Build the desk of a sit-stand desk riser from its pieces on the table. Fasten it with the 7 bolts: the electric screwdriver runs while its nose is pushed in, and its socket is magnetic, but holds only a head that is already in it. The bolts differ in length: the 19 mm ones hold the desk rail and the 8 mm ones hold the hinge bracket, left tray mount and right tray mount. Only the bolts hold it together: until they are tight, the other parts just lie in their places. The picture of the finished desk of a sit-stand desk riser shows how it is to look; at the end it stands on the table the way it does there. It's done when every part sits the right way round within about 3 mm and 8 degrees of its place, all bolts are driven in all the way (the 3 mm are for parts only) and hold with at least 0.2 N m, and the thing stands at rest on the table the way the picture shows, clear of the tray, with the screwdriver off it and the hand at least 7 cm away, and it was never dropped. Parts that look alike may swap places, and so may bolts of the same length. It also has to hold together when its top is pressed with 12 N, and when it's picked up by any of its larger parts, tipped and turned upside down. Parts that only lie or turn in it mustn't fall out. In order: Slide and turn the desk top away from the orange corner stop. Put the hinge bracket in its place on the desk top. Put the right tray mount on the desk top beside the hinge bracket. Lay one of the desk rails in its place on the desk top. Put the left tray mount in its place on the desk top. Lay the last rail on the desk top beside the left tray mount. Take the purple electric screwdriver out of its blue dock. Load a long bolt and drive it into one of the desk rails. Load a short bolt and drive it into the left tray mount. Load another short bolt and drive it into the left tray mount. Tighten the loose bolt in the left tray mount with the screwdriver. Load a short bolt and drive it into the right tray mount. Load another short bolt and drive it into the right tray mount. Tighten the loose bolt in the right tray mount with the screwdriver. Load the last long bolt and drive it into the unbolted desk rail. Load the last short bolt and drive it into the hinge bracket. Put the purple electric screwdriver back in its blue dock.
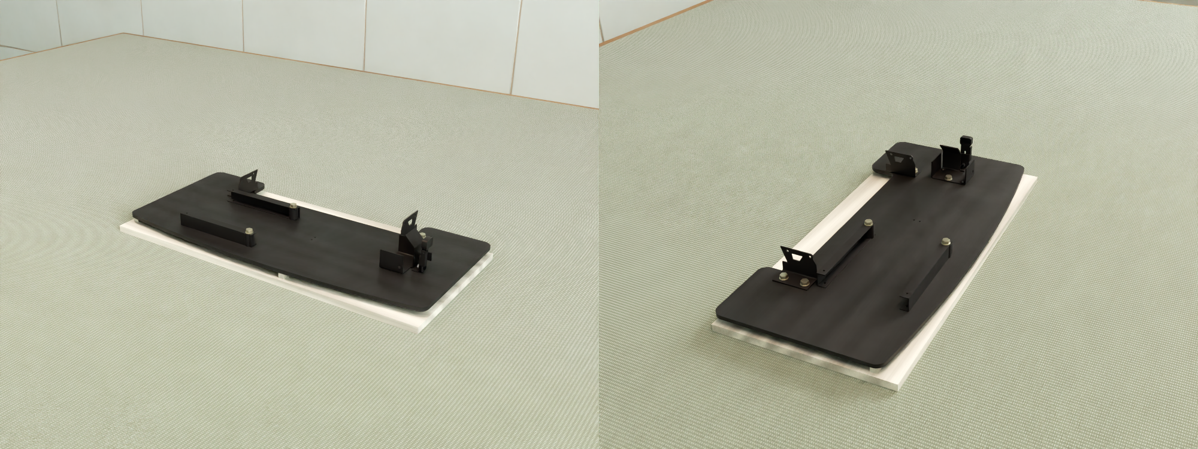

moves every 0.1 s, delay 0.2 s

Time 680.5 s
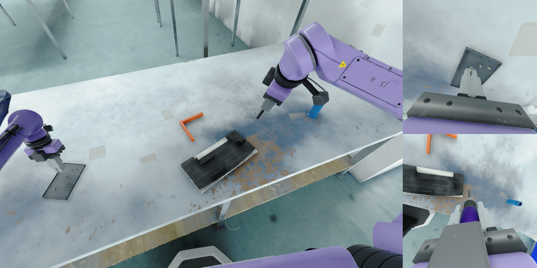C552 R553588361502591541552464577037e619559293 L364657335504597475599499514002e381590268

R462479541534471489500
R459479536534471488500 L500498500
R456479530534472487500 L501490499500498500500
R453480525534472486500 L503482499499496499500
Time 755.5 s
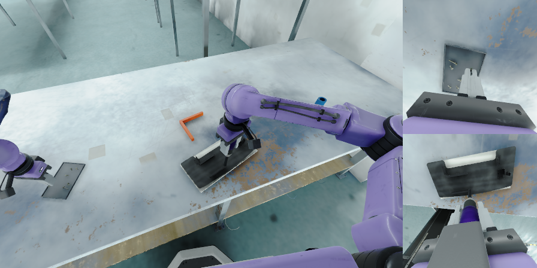C552 R526624340499600502578499562037e604572309 L361656322500600504400499506002e368572241

hold
hold
R501505500
hold
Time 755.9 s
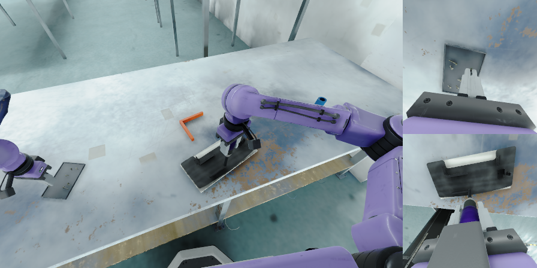C552 R526624340499600502578499562037e604572309 L361656322500600504400499506002e368572241

hold
hold
hold
R500505500
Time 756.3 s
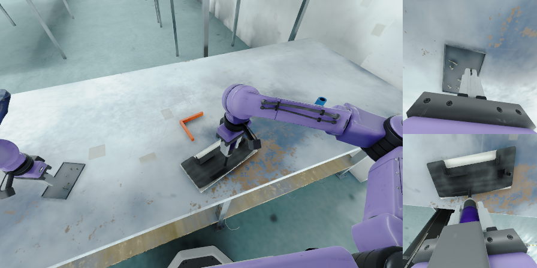C552 R526624340499600502578499562037e605572308 L361656322500600504400499506002e368572241

hold
hold
hold
hold
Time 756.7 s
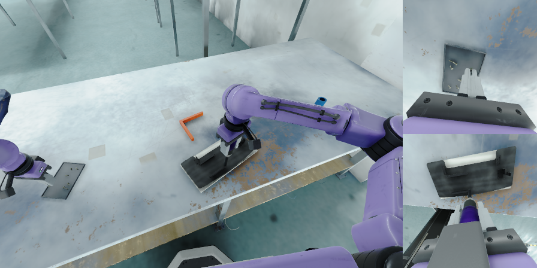C552 R526624340499600502578499562037e605572308 L361656322500600504400499506002e368572241

hold
hold
hold
hold
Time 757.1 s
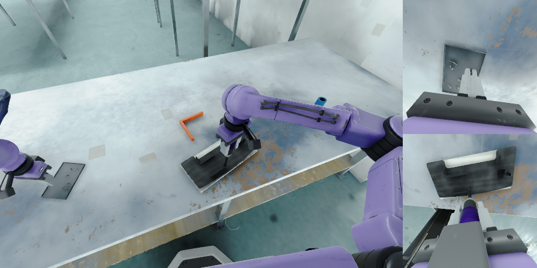C552 R526624340499600502578499562037e605572308 L361656322500600504400499506002e368572241

hold
hold
hold
R500504500
